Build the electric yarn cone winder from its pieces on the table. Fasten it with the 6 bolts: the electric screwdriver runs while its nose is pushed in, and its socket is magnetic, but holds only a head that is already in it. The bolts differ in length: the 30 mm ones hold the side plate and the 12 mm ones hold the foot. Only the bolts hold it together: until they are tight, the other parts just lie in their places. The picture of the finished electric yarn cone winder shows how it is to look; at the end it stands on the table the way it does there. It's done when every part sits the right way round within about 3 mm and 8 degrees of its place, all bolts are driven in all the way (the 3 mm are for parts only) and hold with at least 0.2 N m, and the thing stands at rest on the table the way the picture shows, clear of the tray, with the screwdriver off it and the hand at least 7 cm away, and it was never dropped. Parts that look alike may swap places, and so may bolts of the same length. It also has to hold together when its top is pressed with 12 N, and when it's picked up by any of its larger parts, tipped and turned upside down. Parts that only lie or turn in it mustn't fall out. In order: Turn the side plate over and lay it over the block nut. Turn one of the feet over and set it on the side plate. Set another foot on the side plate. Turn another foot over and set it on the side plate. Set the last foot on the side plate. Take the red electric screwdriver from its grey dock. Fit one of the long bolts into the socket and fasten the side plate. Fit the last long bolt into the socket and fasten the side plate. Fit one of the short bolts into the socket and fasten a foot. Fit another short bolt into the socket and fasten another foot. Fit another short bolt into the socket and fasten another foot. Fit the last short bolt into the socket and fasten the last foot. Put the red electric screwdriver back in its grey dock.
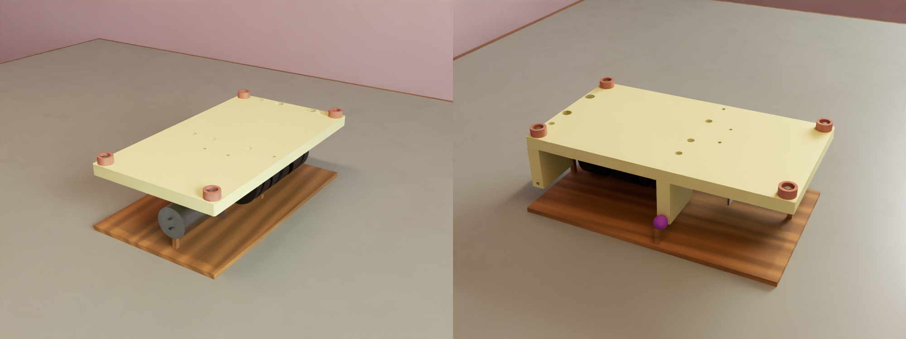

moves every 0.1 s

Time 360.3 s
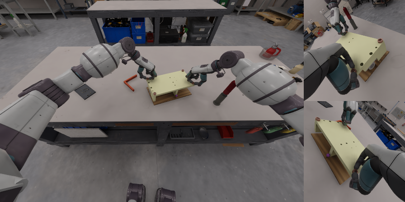C554 R571627385499600500424499565004t524541633i527575635m509556579e642584270 L491627397501600499400501506008t524462633i526423635m509444579e388584323 E508554

Lt500505500m500502509
Lm500502509
Lm500500507
Lm500500506
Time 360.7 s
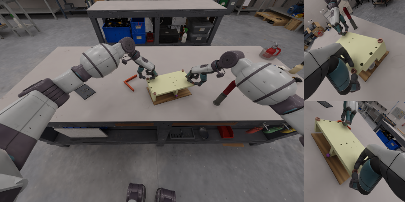C554 R571627385499600500424499565004t524541633i527575635m509556579e642584270 L491627397501600500400501506014t524466633i526417635m509446589e388584323 E508554

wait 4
Rt500503499i500497499
Rt500501500i500499500
Rt500499500i500501500
hold
Rt500499500i500501500
Rt500499500i500501500
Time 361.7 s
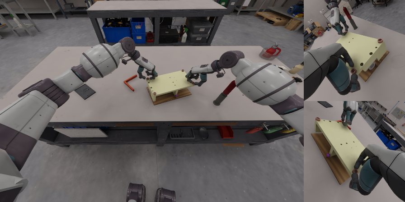C554 R571627385499600500424499565007t524539633i527577635m509556579e642585270 L491627397501600500400501506015t524466633i526417635m509446593e388584323 E508554

Rt500498500i500502500
Rt500498500
Ri500502500
hold
Rt500498500i499503500
Rt500496500i499506500m500499505
Ri499506500m500500507
Ri499505500m500500507
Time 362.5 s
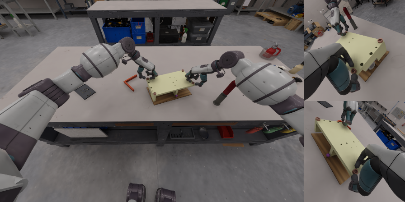C554 R571627385499600500424499565014t524535633i526583635m509555583e642585269 L491627397501600500400501506015t524466633i526417635m509446593e388584323 E508554

Ri499503500m500500507
Rm500499506
Rm500499506
Ri500499500
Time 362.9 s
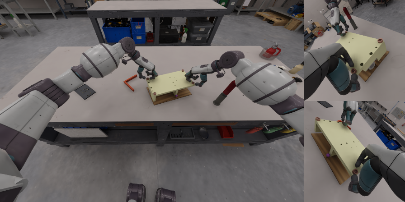C554 R571627385499600500424499565016t524534633i525586635m509554591e642585269 L491627397501600500400501506015t524466633i526417635m509446593e388584323 E508554

hold
Ri500498501
hold
Ri500498500
Ri500498500
hold
hold
R500500500
hold
hold
hold
hold
hold
Ri500501500
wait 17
Ri499500501
hold
hold
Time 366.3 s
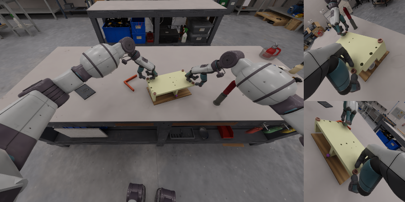C554 R571627385499600500424499565014t524534633i526583636m509554593e642584270 L491627397501600500400501506015t524466633i526417635m509446593e388584323 E508554

hold
hold
hold
hold
hold
Ri500500499
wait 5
R500499500
R500495501
